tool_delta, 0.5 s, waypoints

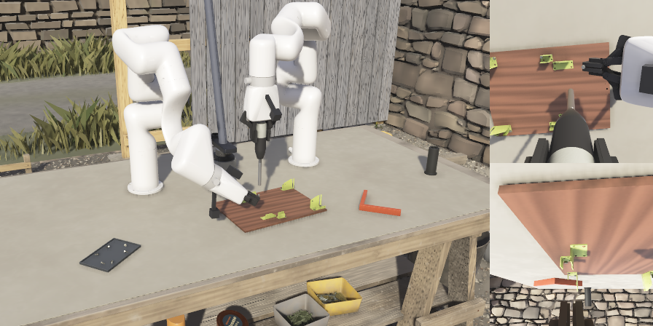R 25 673 1450, 73 59 34, -42 0 91, 2. L 51 484 1509, 0 100 0, -91 0 -42, 34. Camera 765, 0 36 93, 100 -1 0

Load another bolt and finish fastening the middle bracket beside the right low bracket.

R496501504500500500498 L500500499500500500486
